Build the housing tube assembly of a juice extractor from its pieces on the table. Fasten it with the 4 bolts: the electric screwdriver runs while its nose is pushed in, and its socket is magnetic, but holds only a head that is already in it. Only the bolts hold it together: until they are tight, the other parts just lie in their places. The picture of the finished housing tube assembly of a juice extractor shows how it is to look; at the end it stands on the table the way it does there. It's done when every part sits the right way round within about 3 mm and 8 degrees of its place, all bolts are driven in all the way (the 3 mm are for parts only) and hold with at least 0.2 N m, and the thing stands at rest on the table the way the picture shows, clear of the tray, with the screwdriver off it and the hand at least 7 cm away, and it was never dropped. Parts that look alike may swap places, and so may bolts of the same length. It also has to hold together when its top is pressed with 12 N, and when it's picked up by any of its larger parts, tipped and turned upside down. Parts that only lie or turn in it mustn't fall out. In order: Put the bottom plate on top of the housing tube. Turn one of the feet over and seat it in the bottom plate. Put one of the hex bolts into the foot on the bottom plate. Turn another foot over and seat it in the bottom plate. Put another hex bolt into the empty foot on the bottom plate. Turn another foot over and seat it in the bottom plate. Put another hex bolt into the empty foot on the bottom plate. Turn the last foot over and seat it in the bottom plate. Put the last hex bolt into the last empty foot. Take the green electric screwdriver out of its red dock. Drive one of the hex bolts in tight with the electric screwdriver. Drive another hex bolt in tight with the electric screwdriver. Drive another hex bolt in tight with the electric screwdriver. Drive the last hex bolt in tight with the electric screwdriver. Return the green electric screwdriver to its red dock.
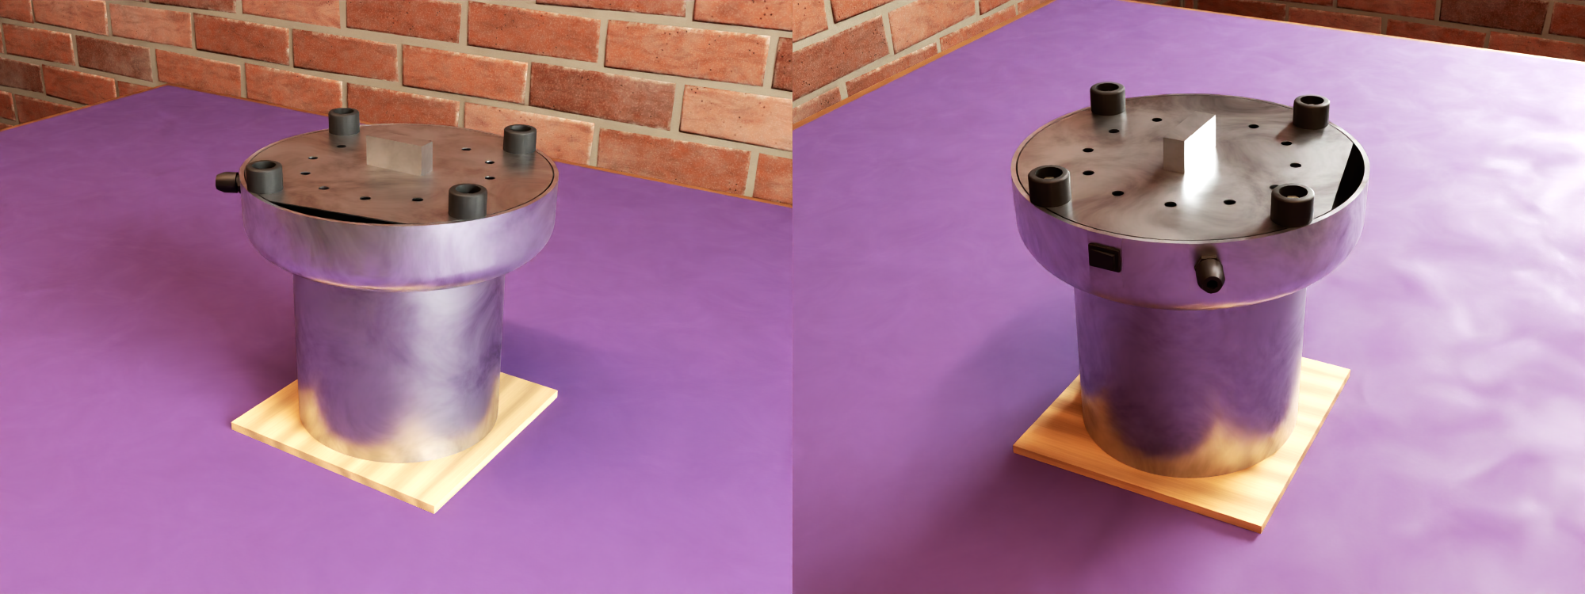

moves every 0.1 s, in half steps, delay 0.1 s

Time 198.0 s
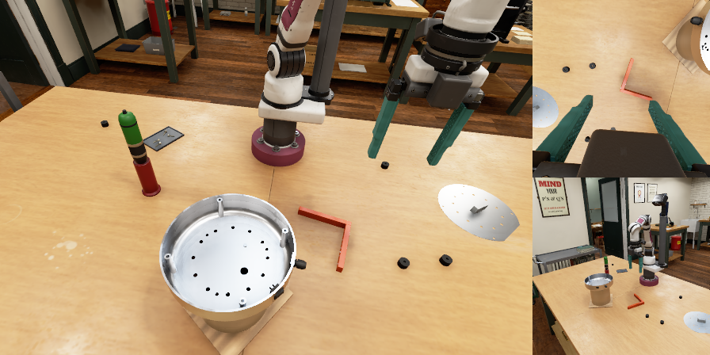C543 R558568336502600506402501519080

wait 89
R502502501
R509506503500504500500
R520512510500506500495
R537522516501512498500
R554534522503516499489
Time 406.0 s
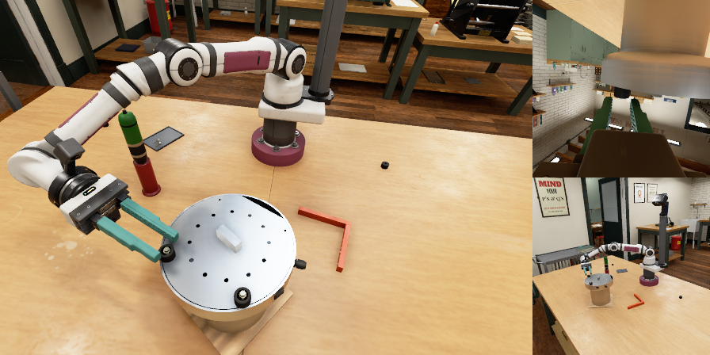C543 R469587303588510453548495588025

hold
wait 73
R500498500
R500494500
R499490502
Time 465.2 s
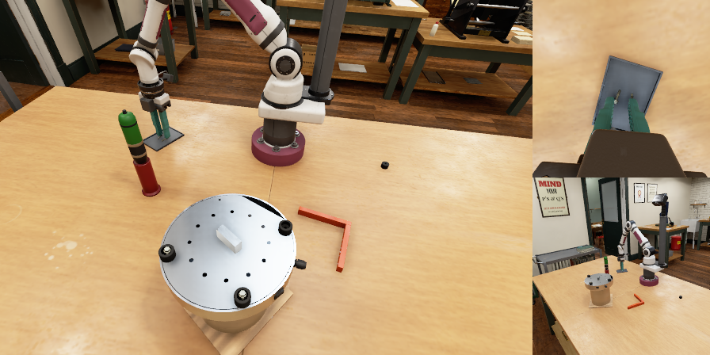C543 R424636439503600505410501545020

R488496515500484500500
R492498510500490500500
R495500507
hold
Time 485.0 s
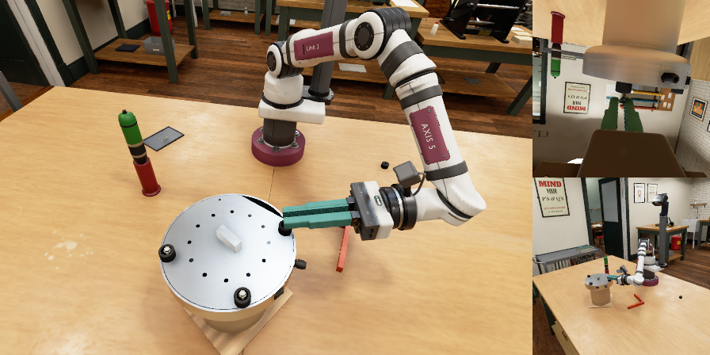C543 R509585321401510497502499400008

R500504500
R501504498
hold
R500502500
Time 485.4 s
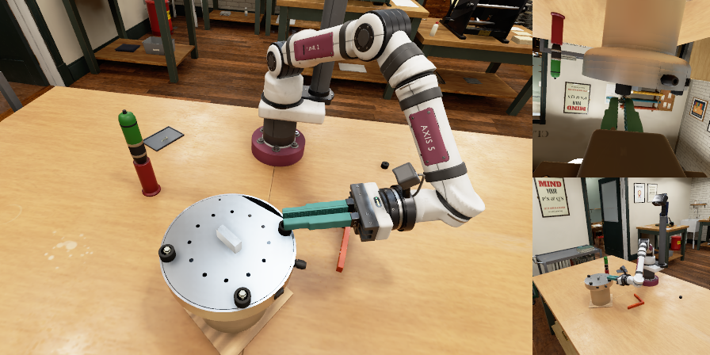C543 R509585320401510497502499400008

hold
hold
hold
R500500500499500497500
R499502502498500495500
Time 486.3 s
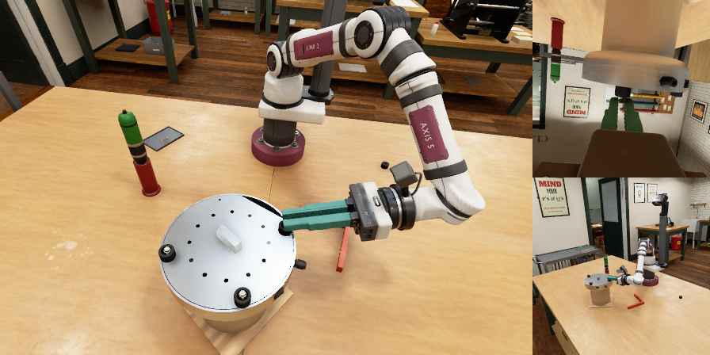C543 R509586321401513497502498400008

hold
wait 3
R500498500
hold
R500498500
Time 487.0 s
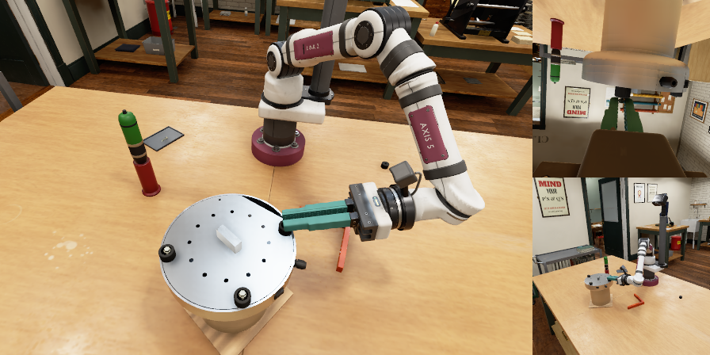C543 R509586321401513497503497400008

hold
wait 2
R500500500500500500517
hold
hold
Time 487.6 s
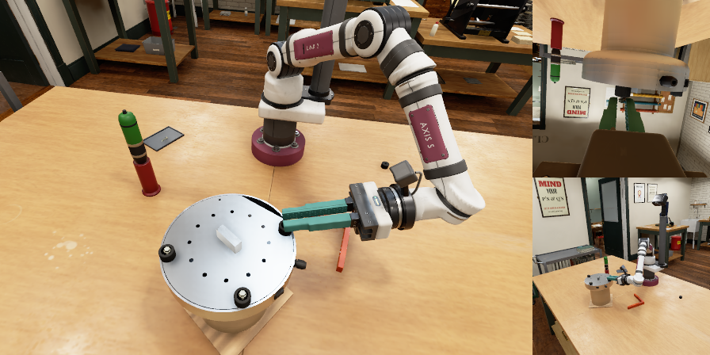C543 R509586321401513497503497400018

hold
hold
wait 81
R500498500
R500496500
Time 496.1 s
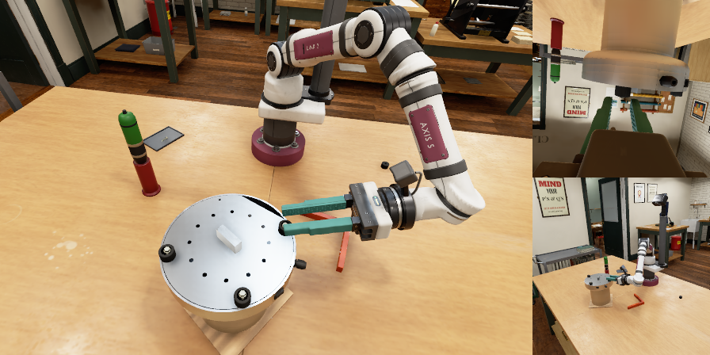C543 R509586321401513497503497400025

R501492503
R503486503501500498500
R512486507504498495500
R526492512507494492500
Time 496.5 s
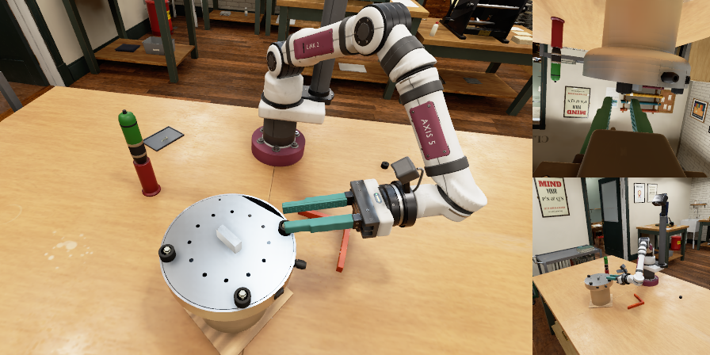C543 R509584321401513497503497400025

R542502520512490485505
R557514530516486480500
R568524540520484475504
R572530546522484474500
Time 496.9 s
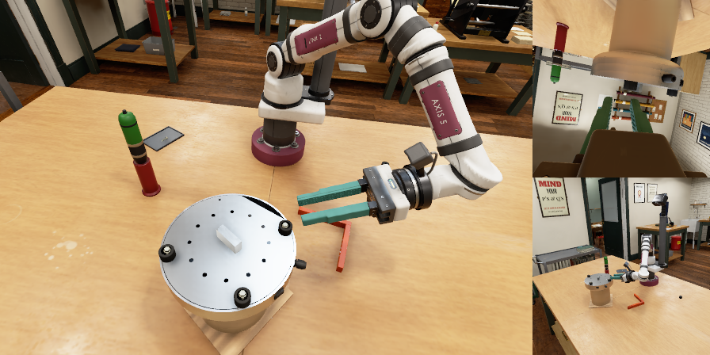C543 R519585326404525490511506401030

R575536549523484472500
R575540551524482470500
R572540553524482470503
R572538554524484470500
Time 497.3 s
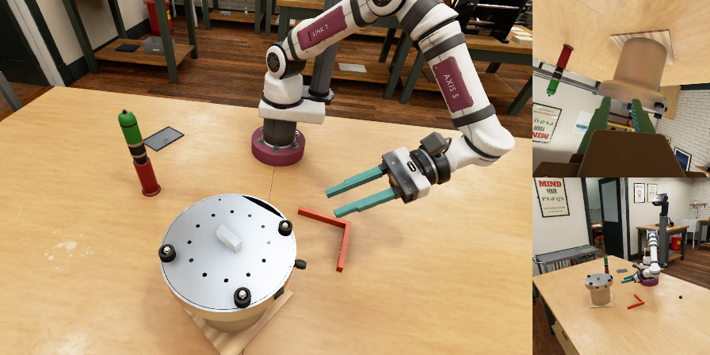C543 R532591335411542485524517404029

R571536556524484470504
R568536557524482470500
R565536560524482470500
R564534562526484471500
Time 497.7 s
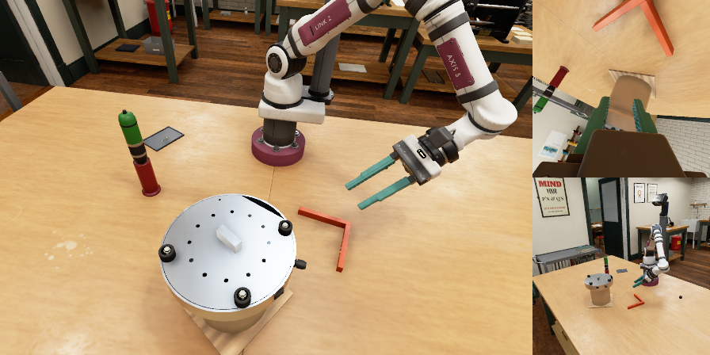C543 R546599346423561482541525412033

R563534566525484473503
R561536570524482470500
R559536571524482470500
R559536571524484470500
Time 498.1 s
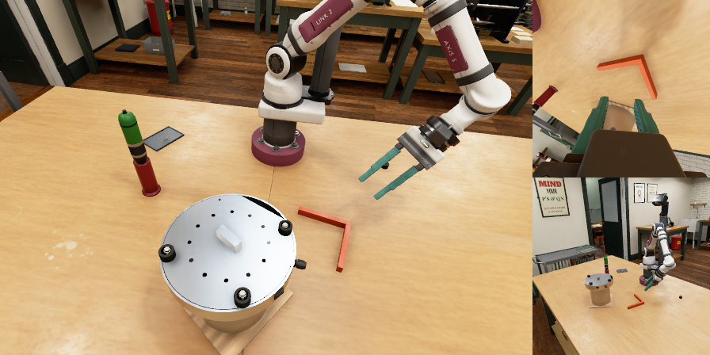C543 R559606360438577484557530423036

R558534573526484471503
R558534575526482471500
R556534574524482470500
R552534573524484470500
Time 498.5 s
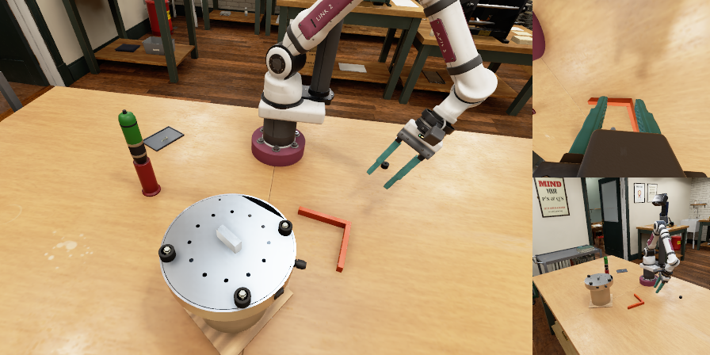C543 R571613374456589491571529436039

R550532572526484471500
R548530571526482471500
R546530572524482470500
R543528574524482470500
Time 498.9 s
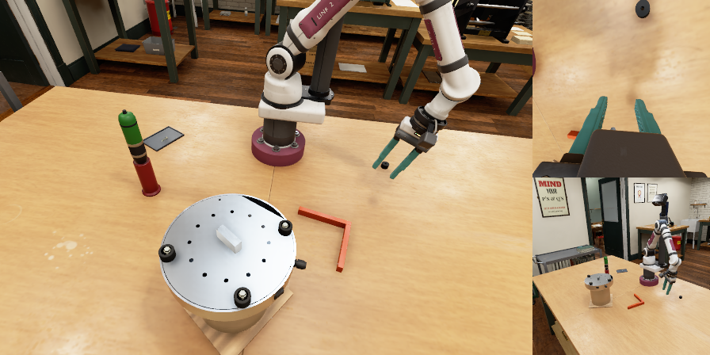C543 R581620389474596502583524450039

R542528576526482471500
R542530577526482471500
R537530572524484470500
R531526565521486474500
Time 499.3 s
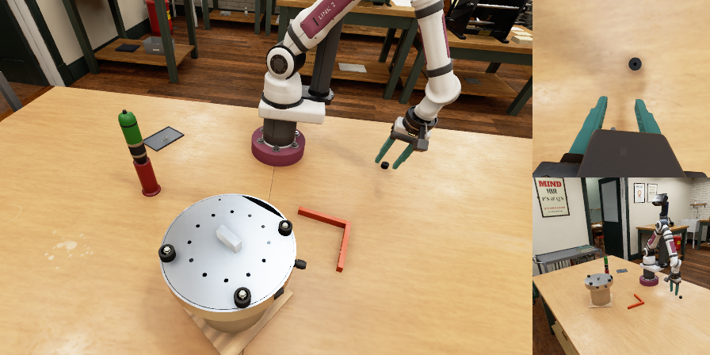C543 R589626404491598515593514465039

R522520549516488480500
R515512533512492485500
R510506519507496492500
hold
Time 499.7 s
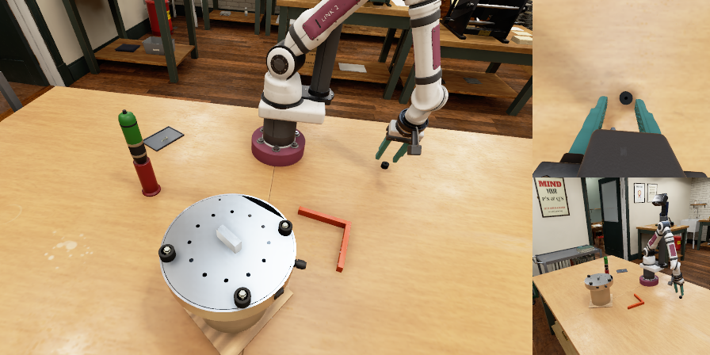C543 R594631415503597526597504474039

R502500501503500499500
R500500500
hold
hold
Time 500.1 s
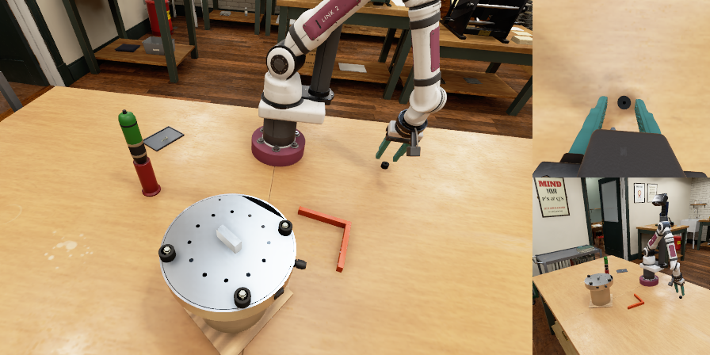C543 R595631416505596528597503475039

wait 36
R500500500500500500503
R500502500503500499500
R503508499504500500495
R504516500507500498500
R506524500510500497491
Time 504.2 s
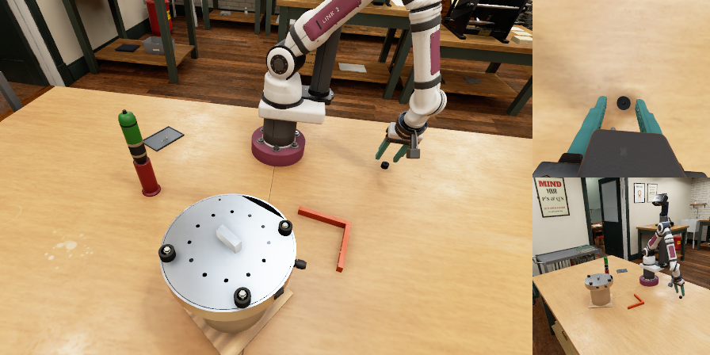C543 R595632416505595530597503475035

R507526498510500497500
R505526498507500498500
R503520499
R501512498
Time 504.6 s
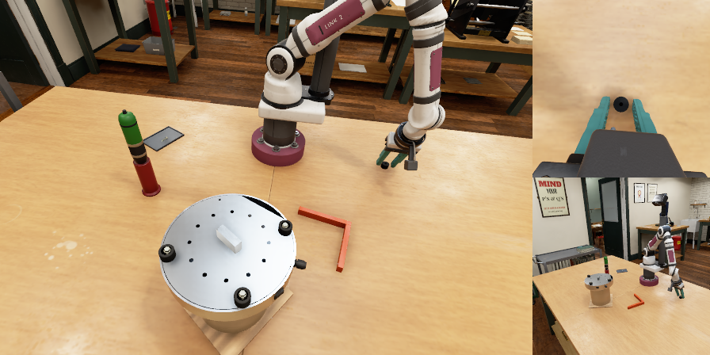C543 R596637416506593536597503475032

R500506500
hold
hold
hold
hold
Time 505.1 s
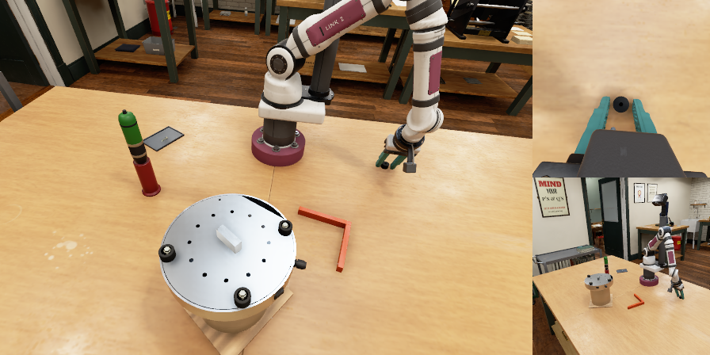C543 R596639416506593536597503475032

hold
hold
R500500500500500500468
hold
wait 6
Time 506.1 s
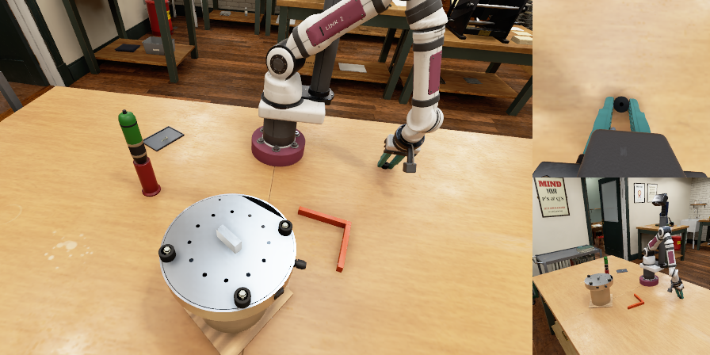C543 R596639416506593536597503475021

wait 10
R500498500497500501500
R500496500492502504500
R501496498483504506500
R501494498478504509500
R501492498471504510500
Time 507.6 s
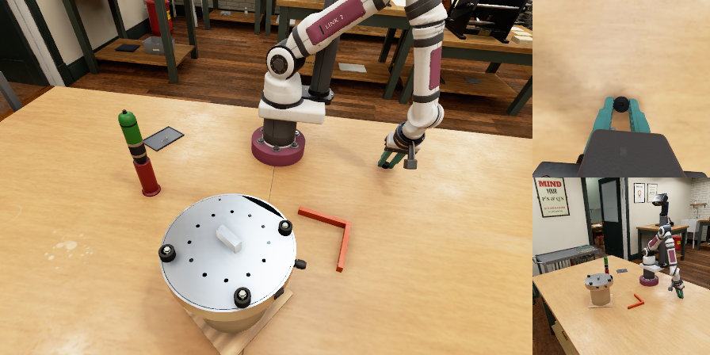C543 R596638415505595530596504473021

R503492497468504512500
R506492496465506513500
R508492495465506513500
R510494495465506513500
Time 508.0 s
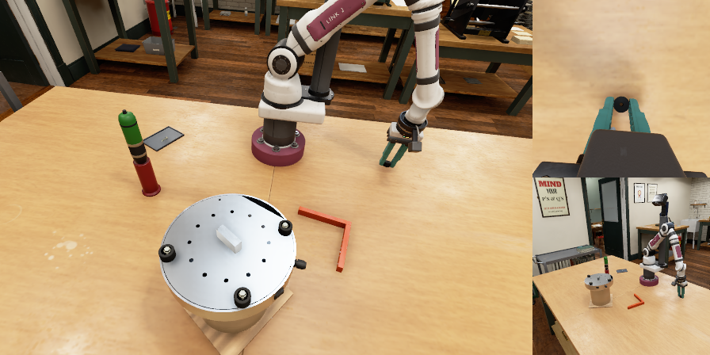C543 R597636415496600505595505469021

R510494495465506513500
R511496493464506512500
R510496491464506512500
R510498491464506512500
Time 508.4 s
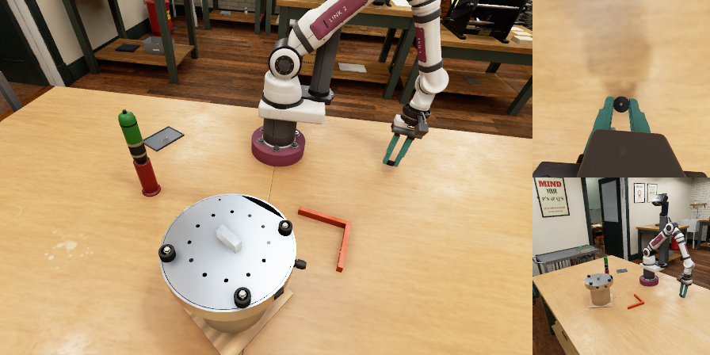C543 R599635414488598484593505465021

R512496492465506513500
R512498492465506513500
R512498492465506513500
R512500492464506512500
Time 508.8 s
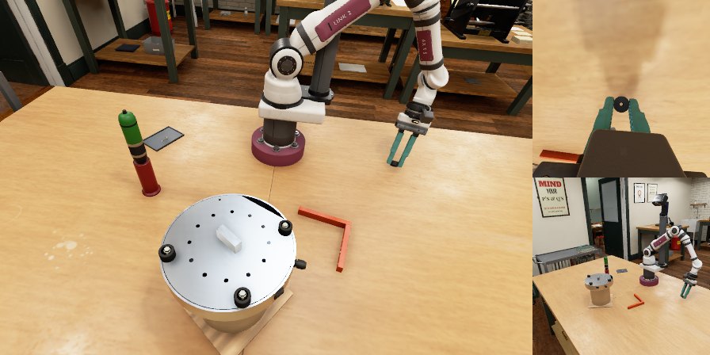C543 R601635412478589461591504459021

R511500493464506512500
R509500493464504512500
R508502495465504513500
R507504494465506513500
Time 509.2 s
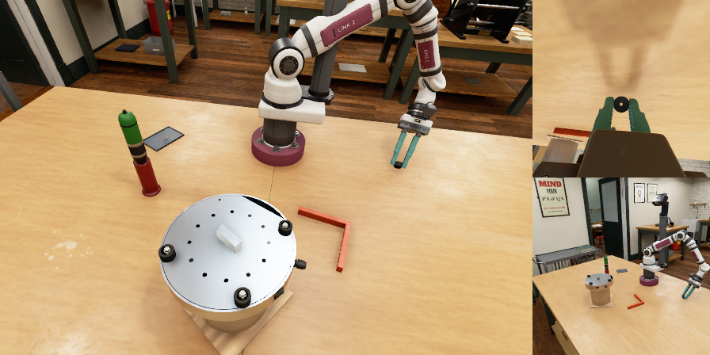C543 R603634410469574441589501455021

R507504494465506513500
R504506495465504513500
R503508497467504513500
R501510498471504510500
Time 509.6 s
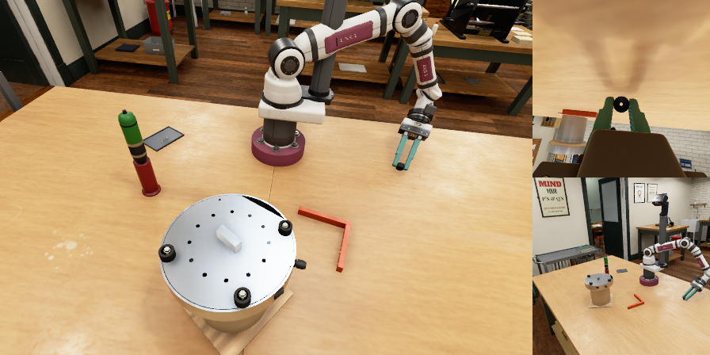C543 R605635409460555426587498451021

R501510498478504509500
R501510498485502505500
R500508500490500503500
R500506500
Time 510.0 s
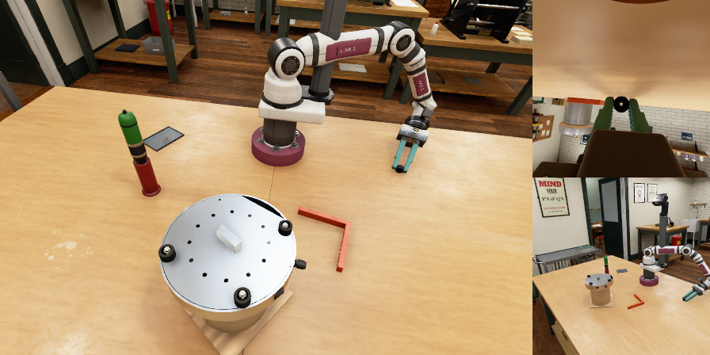C543 R605637409455539420586495449021

R500506500
hold
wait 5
R500502500502500501514
R500502500502500501508
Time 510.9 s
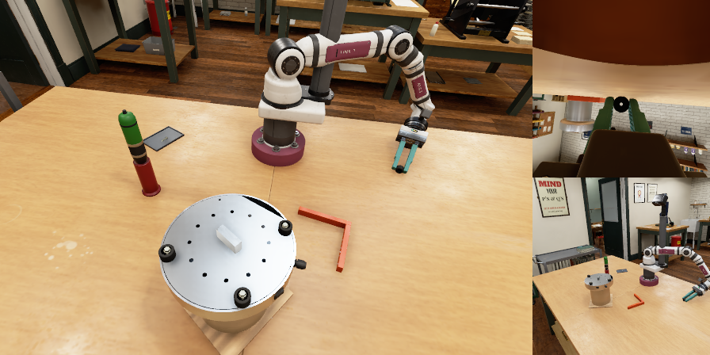C543 R605637409455536418586494450021

hold
R500500500505500498500
R500500500508500496500
R500498500513500494500
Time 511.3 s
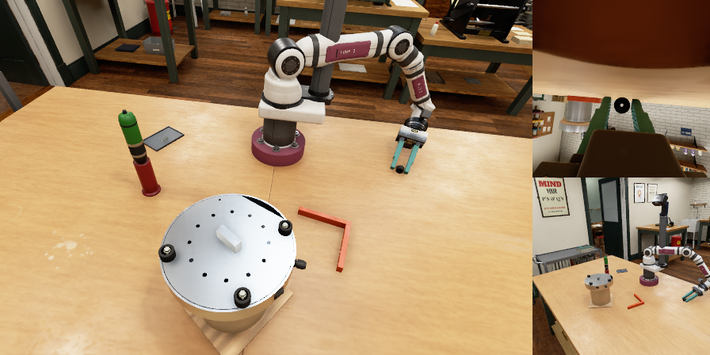C543 R605637409455537419586495450029

R500498500519500490500
R501498498525500486500
R500498500530502483500
R500498500534502483500
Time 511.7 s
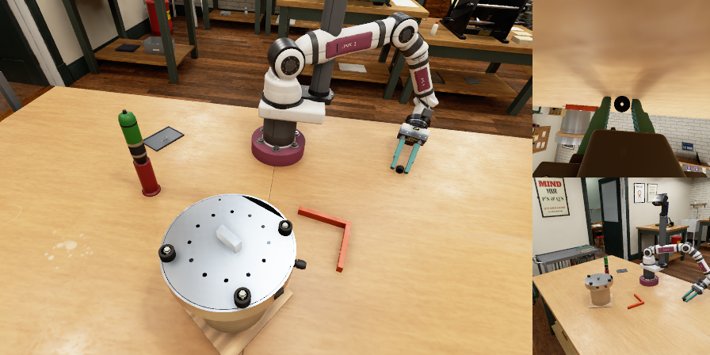C543 R605637409458550424586495449029

R500498500535500481500
R501498503535500481500
R501498503535500481500
R500498500535502481500
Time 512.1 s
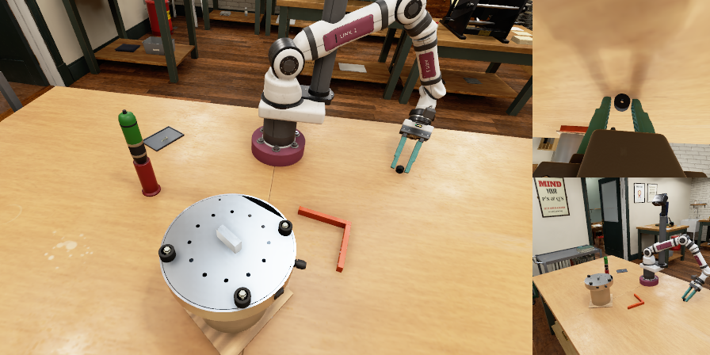C543 R605637409466571439585497448029

R500498500534500483500
R500498500534500483500
R500500500534500483500
R500500500535500481500
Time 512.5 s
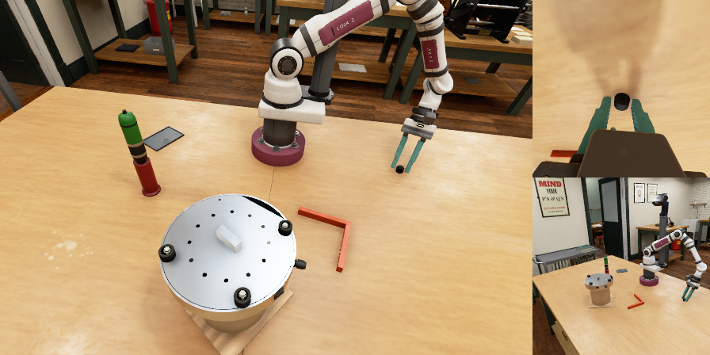C543 R605637409476588459585498447029

R499500502535500481500
R499500502534500483500
R500500500534500483500
R500500500533500480500
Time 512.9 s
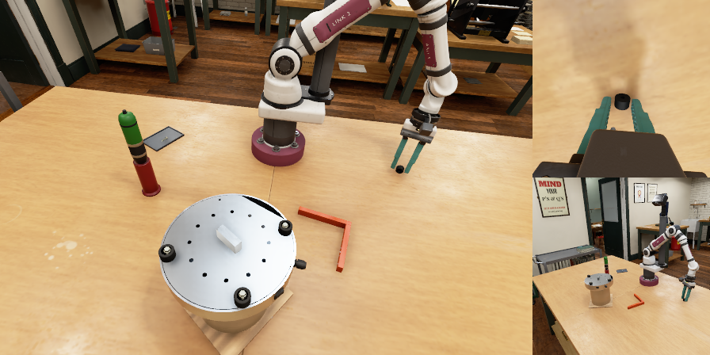C543 R605637410490598485585500447029

R500502500533502480500
R500502500534502483500
R499502502534500483500
R499502502535500481500
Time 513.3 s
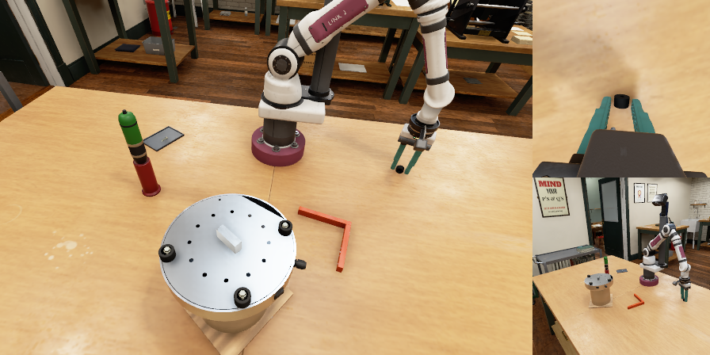C543 R605637410503600508585502447029

R502502501535500481500
R502502501532500482500
R502502501528498483500
R502500501520498486500
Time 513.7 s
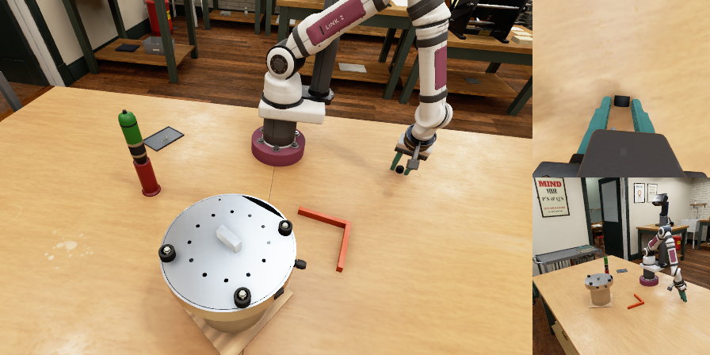C543 R605638410514595529585503447029

R502500501514500492500
R500500500508500496500
R500500500
R500500500501500498500
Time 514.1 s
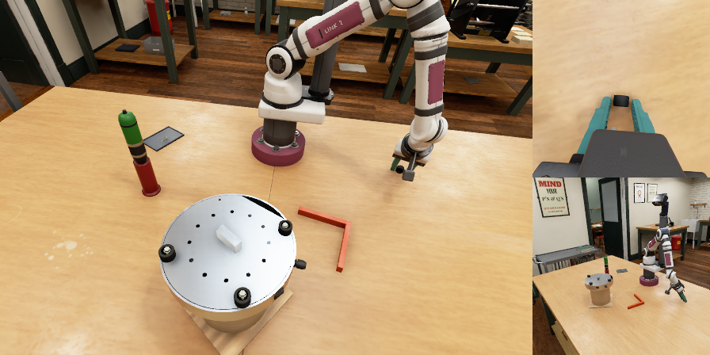C543 R606638410520590539585504448029

hold
hold
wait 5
R500502500
hold
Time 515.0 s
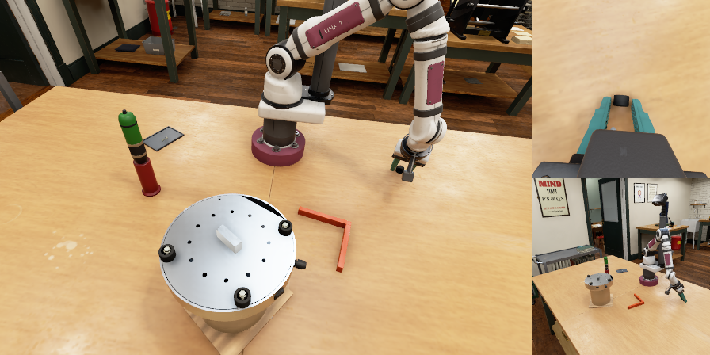C543 R606638410521589539585503448029

R499502502
R499502502
hold
hold
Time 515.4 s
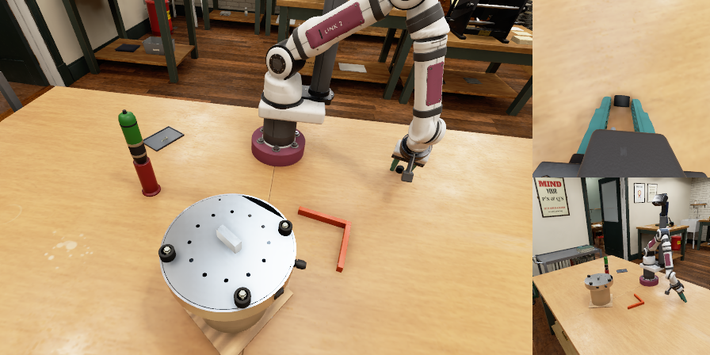C543 R606638410521589539585503448029

R500500500500500500471
hold
hold
hold
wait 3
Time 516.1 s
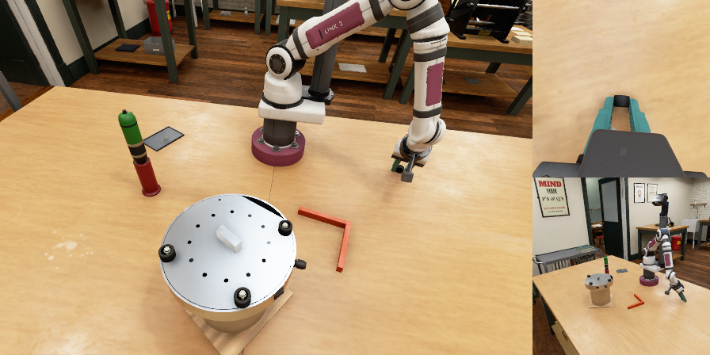C543 R606638410521589539585503448021

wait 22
R498494499499500502500
R493488495499500504500
R481482487495502507500
R463476478492504510500
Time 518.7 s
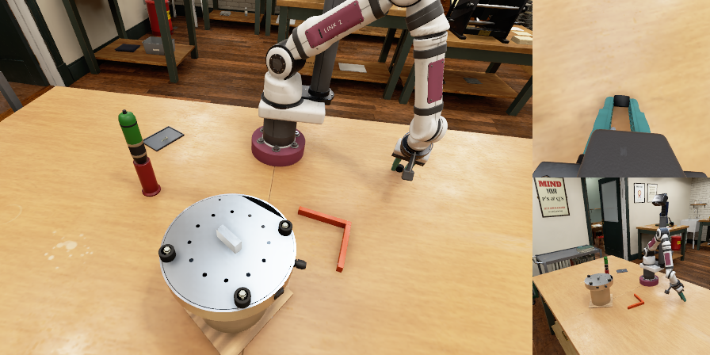C543 R604636409519591538585504447021

R442472466486508514500
R429468456482508521500
R417468452480510525500
R411468448479510528500
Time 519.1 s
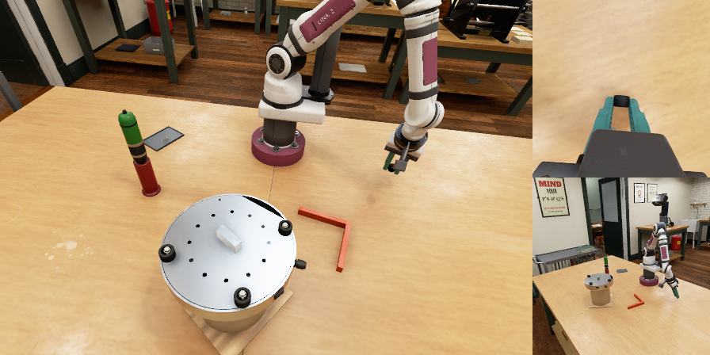C543 R590629401511596526581507441021

R410468445477510528500
R410466443477510528500
R408466442477512528500
R406464442476512530500
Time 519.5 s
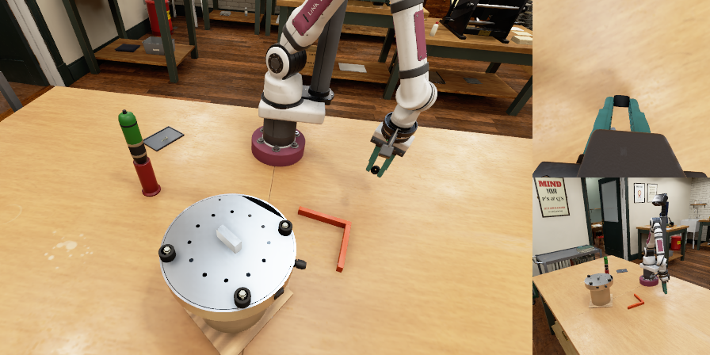C543 R574623391497599513575511435021

R406464442476510530500
R405462441478510530500
R404460443476512530500
R403460445476512530500
